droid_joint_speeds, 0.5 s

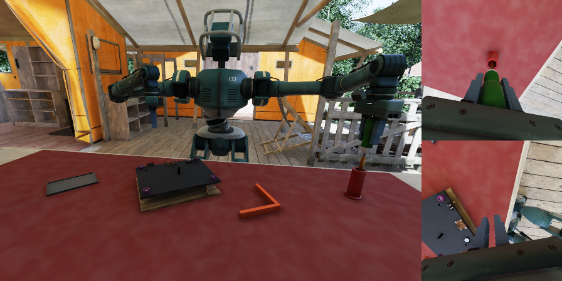R joints 75 65 -59 127 95 -107 131, 351 -260 184, 0 1 -100, -94 -34 -1, 12. L joints 96 61 -82 66 86 -103 -76, 507 491 206, 0 1 -100, -98 -17 0, 34. Torso joints 313. Base. Camera 1133 71 370, -95 -11 -30, -12 99 2

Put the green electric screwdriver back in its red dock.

[0.00, 0.00, 0.00, 0.00, 0.00, 0.00, 0.00, 0.89, -0.21, 0.05, -0.01, 0.08, 0.00, 0.21, 0.03, 1.00, 0.000, 0.000, 0.000, 0.000]
